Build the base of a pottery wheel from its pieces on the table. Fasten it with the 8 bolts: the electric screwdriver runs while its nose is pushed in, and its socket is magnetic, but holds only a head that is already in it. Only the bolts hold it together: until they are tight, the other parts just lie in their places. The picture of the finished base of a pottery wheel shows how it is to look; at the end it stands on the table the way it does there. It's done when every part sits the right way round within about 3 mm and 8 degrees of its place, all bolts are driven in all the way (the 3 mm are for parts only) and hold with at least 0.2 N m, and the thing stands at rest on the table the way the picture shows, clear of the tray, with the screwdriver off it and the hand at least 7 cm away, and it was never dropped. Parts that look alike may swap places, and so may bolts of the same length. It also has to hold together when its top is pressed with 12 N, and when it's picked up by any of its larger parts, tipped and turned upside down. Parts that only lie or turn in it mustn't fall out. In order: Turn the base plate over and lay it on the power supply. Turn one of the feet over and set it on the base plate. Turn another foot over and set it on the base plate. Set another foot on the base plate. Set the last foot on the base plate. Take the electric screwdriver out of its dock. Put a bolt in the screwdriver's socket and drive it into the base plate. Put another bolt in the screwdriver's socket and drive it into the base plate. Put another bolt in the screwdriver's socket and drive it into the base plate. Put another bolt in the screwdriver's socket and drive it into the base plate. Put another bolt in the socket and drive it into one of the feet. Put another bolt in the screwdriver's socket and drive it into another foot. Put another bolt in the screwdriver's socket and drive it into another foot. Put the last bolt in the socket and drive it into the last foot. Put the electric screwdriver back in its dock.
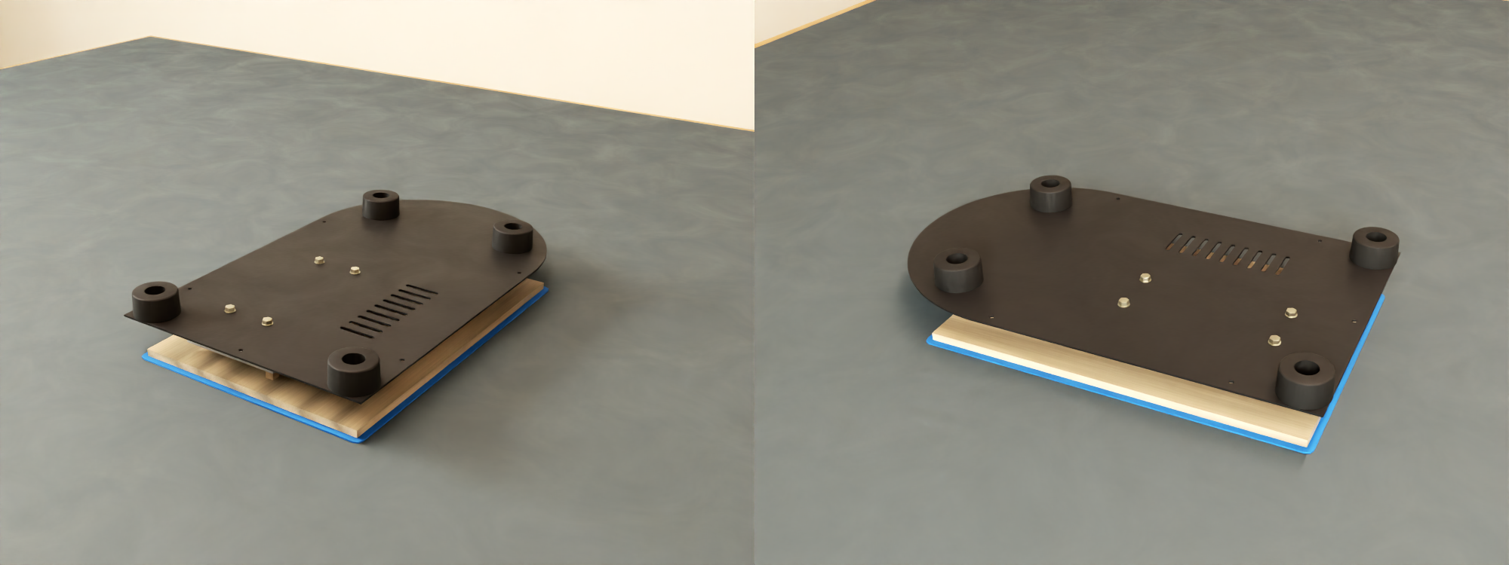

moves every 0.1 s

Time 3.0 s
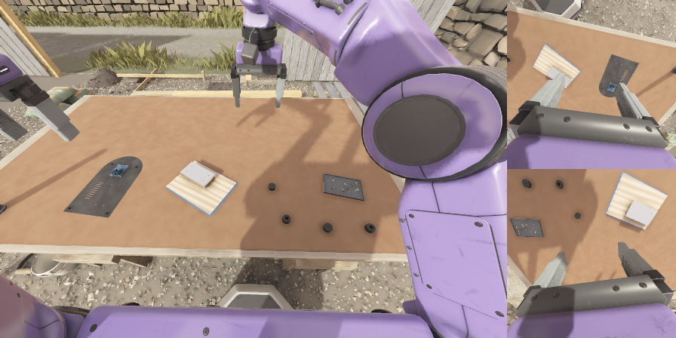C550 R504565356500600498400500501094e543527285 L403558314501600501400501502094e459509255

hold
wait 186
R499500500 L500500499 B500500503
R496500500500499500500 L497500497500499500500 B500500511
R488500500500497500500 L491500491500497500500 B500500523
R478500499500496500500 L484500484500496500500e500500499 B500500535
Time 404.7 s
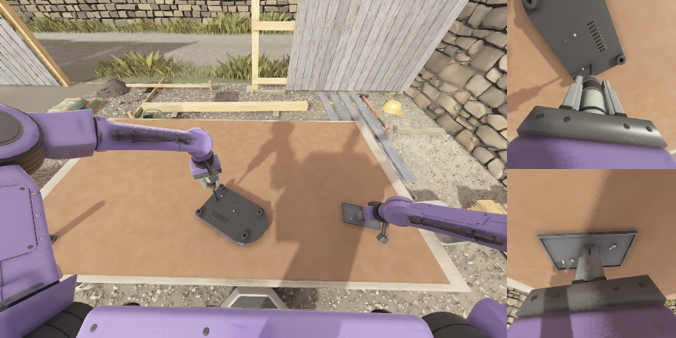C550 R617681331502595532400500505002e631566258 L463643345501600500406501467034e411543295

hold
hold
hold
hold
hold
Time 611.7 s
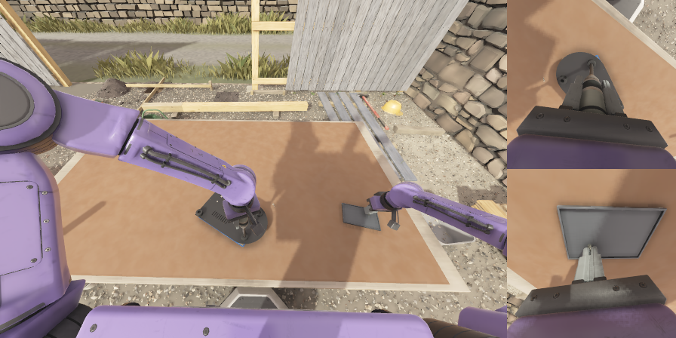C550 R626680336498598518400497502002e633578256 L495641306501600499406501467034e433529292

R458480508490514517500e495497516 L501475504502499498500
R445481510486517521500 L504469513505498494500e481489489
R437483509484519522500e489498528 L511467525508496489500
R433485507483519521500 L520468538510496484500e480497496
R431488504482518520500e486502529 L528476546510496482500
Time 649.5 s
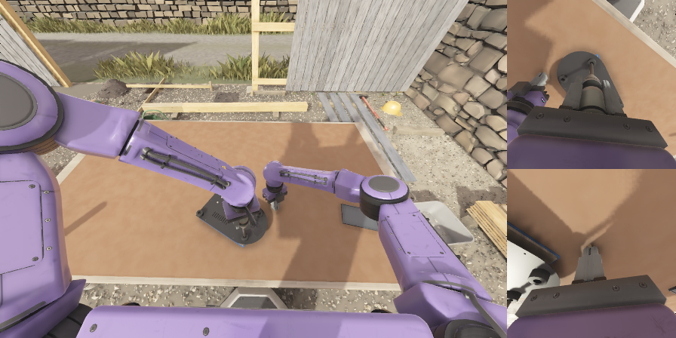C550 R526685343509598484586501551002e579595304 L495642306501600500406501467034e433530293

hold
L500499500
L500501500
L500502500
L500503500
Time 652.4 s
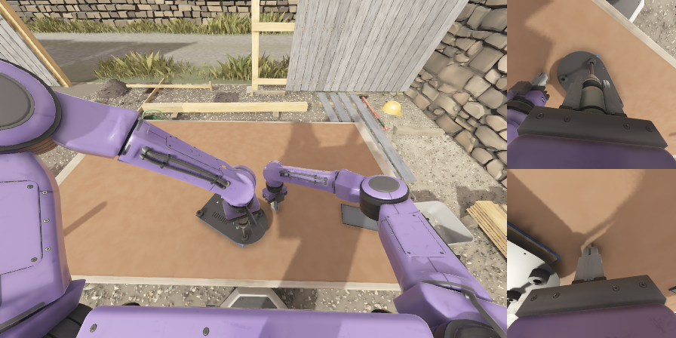C550 R526685343509598484586501551002e579595304 L495641306501600500406501467034e433529292

L500499499
L500501500
L500502500
L501502500
L501503500
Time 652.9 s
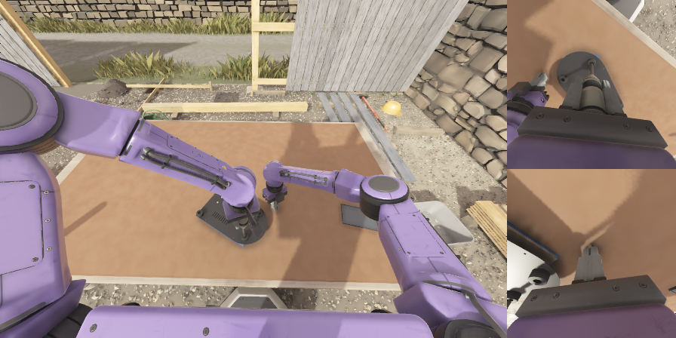C550 R526685343509598484586501551002e579595304 L496642306501600500406501467034e434530293

L500499500
hold
hold
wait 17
L501498500
L500497499
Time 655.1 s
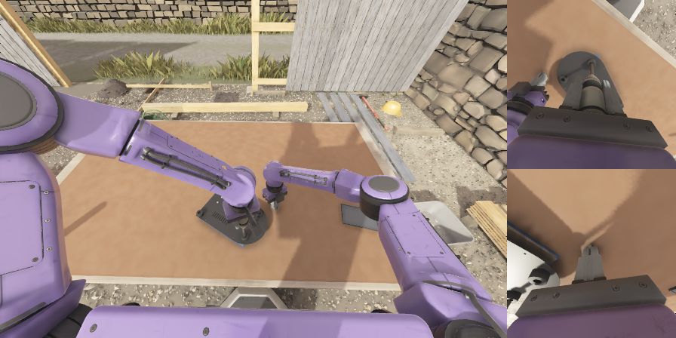C550 R526685343509598484586501551002e579595304 L496642306501600500406501467034e434529293

hold
hold
L500500500
L500501500
L500503500
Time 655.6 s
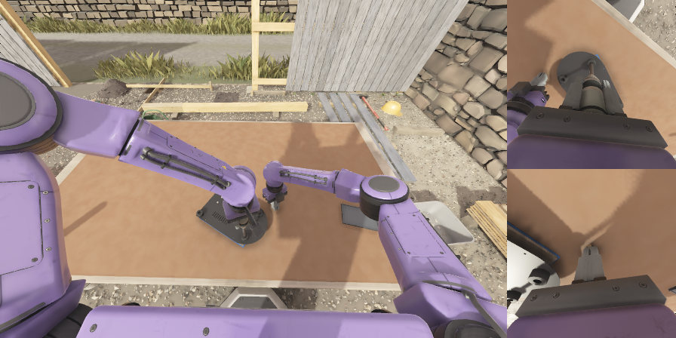C550 R526685343509598484586501551002e579595304 L496642306501600500406501467034e434529292

L500504499
L500505499
L500505499
L500505500
L500504500
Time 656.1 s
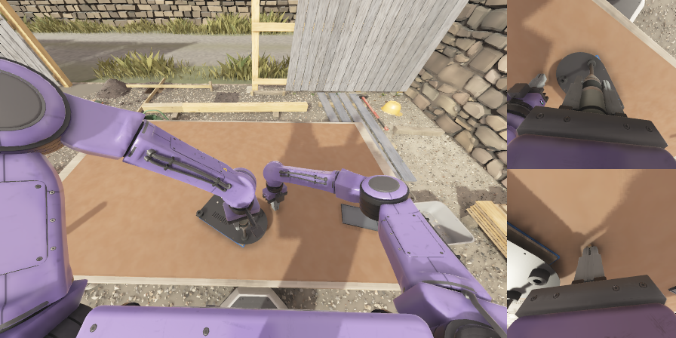C550 R526685343509598484586501551002e579595304 L496644306501600500406501467034e435530293

L500499500
hold
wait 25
L500501500
L500502500
L500504500
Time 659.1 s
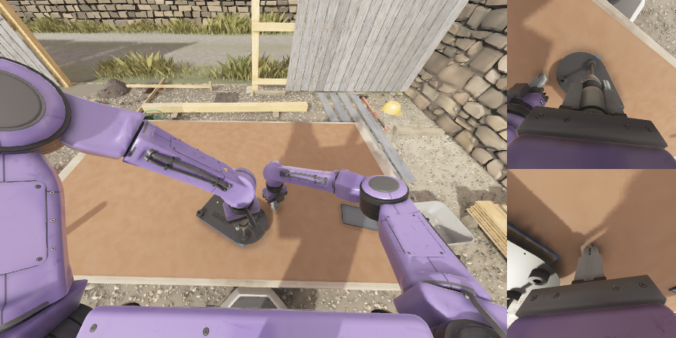C550 R526685343509598484586501551002e579595304 L496644306501600500406501467034e435530293

L500505500
L500505500
hold
hold
hold
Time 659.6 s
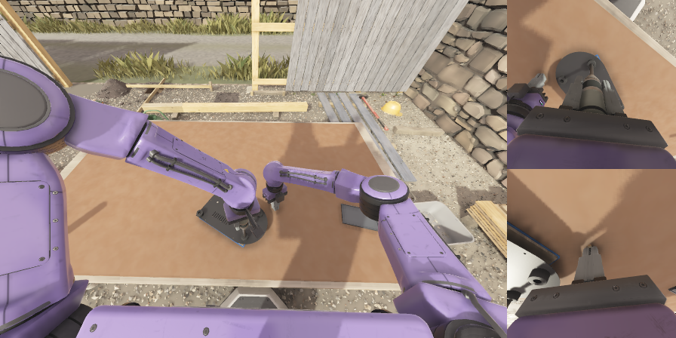C550 R526685343509598484586501551002e579595304 L496644306501600501406501467034e436530293

hold
L499503500
hold
hold
hold
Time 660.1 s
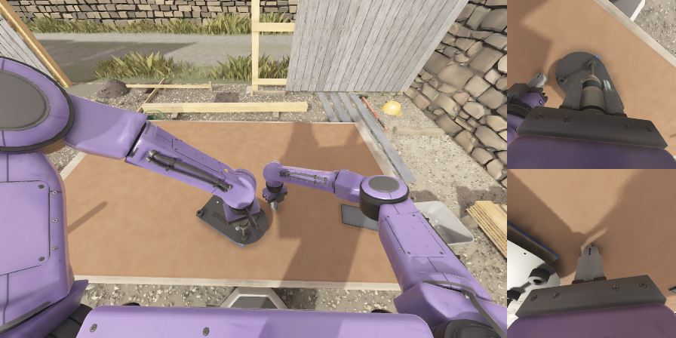C550 R526685343509598484586501551002e579595304 L495644306501600501406501467034e436530293

L500502499
L500500499
L500498500
L500498500
hold
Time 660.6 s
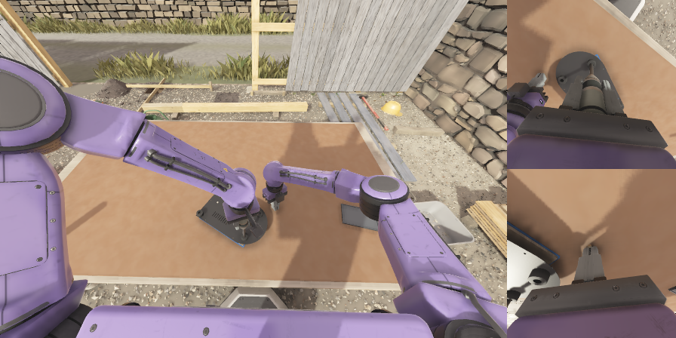C550 R526685343509598484586501551002e579595304 L495644306501600501406501467034e435530293

hold
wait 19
L500499500
L500497500
L500496499
hold
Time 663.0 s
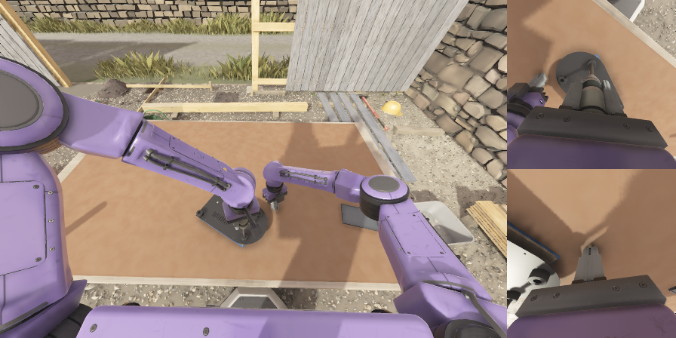C550 R526685343509598484586501551002e579595304 L495643306501600500406501467034e435529293

L500498499
hold
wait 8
L500500500
L501501500
L501502499
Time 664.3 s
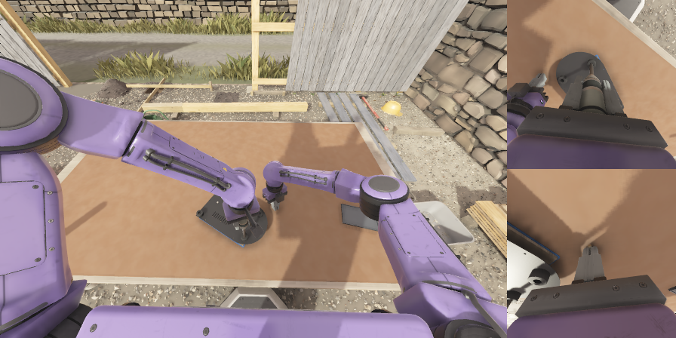C550 R526685343509598484586501551002e579595304 L495643306501600500406501467034e435529293

L501503499
L500504499
L500499500
hold
hold
